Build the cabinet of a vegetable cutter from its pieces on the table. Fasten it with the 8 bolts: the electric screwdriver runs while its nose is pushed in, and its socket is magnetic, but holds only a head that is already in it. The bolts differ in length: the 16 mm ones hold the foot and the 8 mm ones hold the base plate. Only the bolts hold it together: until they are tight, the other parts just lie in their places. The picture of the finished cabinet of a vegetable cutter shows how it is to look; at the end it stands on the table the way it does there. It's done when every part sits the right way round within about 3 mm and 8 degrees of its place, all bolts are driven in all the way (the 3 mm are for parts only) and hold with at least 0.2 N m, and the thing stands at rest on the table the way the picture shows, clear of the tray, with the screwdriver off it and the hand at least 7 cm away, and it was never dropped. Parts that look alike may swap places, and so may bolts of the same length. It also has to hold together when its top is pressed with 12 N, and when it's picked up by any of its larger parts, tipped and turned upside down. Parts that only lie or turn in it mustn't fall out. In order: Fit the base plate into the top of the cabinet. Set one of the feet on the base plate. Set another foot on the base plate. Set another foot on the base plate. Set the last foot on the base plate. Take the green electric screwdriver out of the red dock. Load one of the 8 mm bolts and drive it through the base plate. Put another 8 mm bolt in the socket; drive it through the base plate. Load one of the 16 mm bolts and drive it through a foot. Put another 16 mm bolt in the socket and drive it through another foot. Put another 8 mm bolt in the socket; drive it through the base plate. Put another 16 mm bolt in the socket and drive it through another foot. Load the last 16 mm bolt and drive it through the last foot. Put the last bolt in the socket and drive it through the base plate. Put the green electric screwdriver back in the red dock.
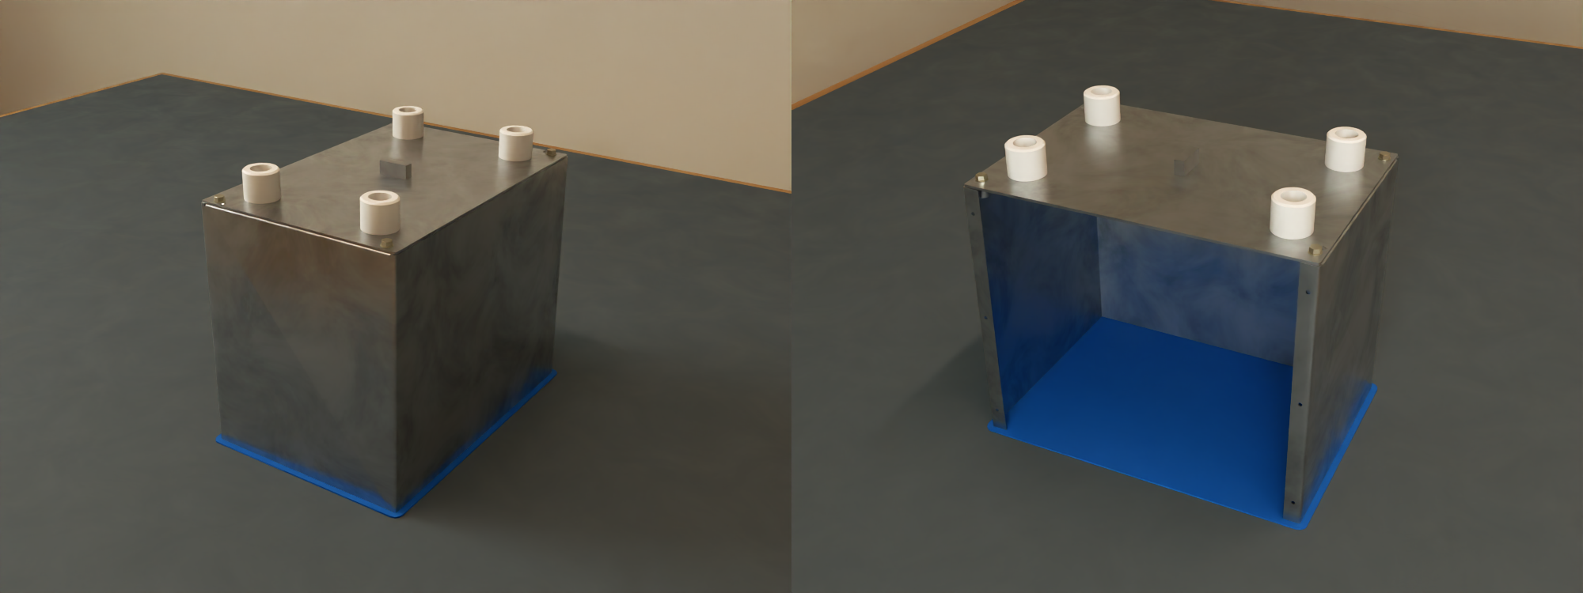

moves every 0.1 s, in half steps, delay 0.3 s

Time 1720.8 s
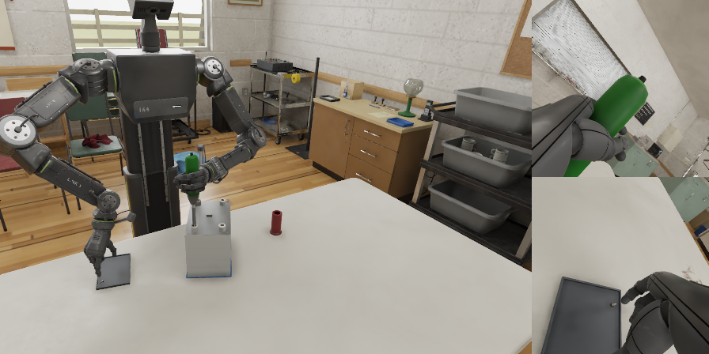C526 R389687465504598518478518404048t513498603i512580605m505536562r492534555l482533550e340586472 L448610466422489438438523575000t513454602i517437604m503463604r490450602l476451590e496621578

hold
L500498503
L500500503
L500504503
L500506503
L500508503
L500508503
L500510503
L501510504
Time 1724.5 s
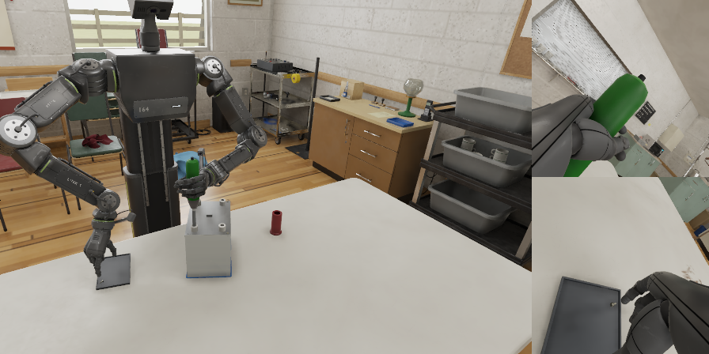C526 R389687465504598517478518404048t513498603i512580605m505536562r492534555l482533550e340586472 L448613466422490438438524574000t514454602i518436605m503463604r490450602l477450590e497620578

L500504503m501508497
Lm501509496
hold
hold
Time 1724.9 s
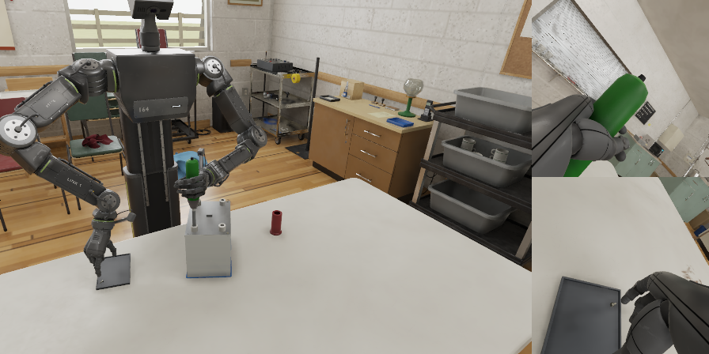C526 R389687465504598517478518404048t513498603i512580605m505536562r492534555l482533550e340586472 L448613467422490438438524574000t514454602i518436605m504464603r490450602l477450590e497620578

Lm501509495
hold
Lm501510495
L499504501m502512493
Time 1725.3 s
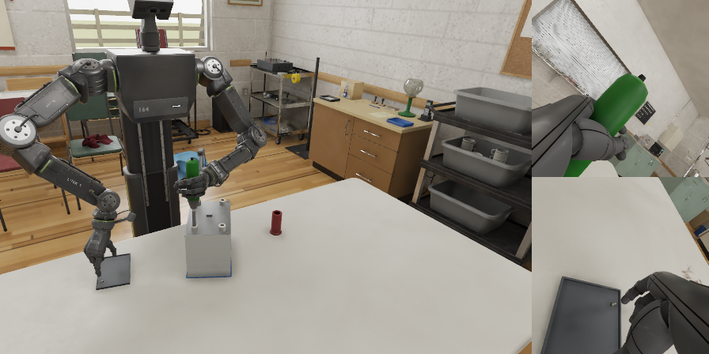C526 R389687465504598517478518404048t513498603i512580605m505536562r492534555l482533550e340586472 L448614466422490438438524574000t514454602i518436605m504462605r490450602l477450590e497620578

hold
hold
L499504504
L500504506
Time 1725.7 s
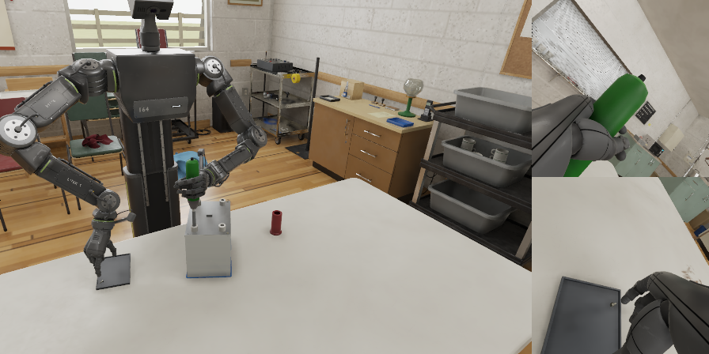C526 R389687465504598517478518404048t513498603i512580605m505536562r492534555l482533550e340586472 L448614466422490438438524574000t514454602i518436605m503463604r490450602l477450590e497620578

hold
Lm502511494
hold
Lm502510495
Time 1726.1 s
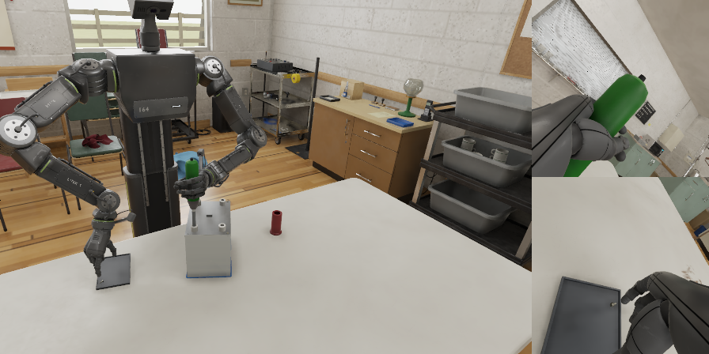C526 R389687465504598517478518404048t513498603i512580605m505536562r492534555l482533550e340586472 L448614466422490438438524574000t513454602i517436605m503463603r490450602l477450590e497620578

hold
Lm501509496
Lm502510495
Lm501509495
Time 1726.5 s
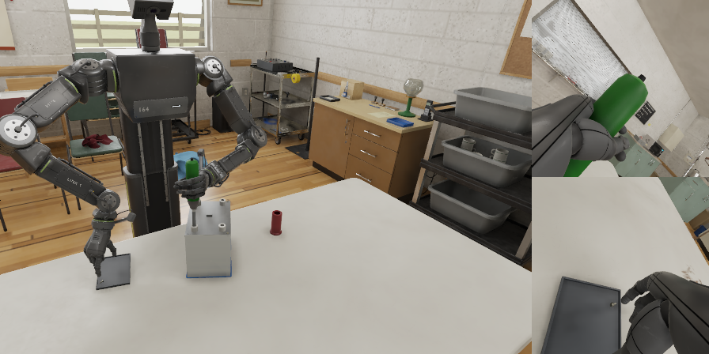C526 R389687465504598517478518404048t513498603i512580605m505536562r492534555l482533550e340586472 L448614466422490438438524574000t513455602i517436605m503463604r490450602l477450590e497620578

Lm501509495
hold
Lm501510495
Lm501511494
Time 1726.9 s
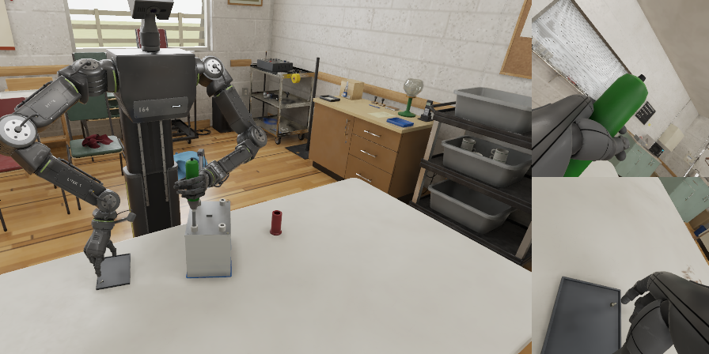C526 R389687465504598517478518404048t513498603i512580605m505536562r492534555l482533550e340586472 L448614466422490438438524574000t514454602i517436605m503463604r490450602l477450590e497620578

hold
hold
Lm501510495
hold
